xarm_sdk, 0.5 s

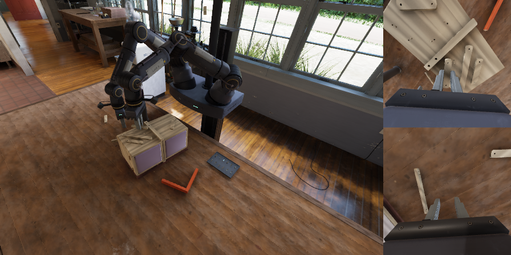R 547 -192 56, 0 0 -100, -42 -91 0, 36. L 575 35 194, -1 1 -100, 85 53 0, 15. Base. Camera 900 605 725, -59 -47 -65, -65 76 5
right.set_servo_cartesian([546.8, -192.4, 56.2, -179.9, 0.0, -25.0])
right.set_gripper_position(275)
left.set_servo_cartesian([575.0, 35.1, 194.0, -179.7, -0.5, 122.3])
left.set_gripper_position(117)
base.move(0.0, 0.0, 0.0)

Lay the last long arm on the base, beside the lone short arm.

right.set_servo_cartesian([546.7, -192.3, 56.3, -179.9, 0.0, -25.0])
left.set_servo_cartesian([587.9, 43.0, 179.8, -180.1, 0.8, 122.6])
left.set_gripper_position(0)
base.move(0.0, -0.2, 0.0)
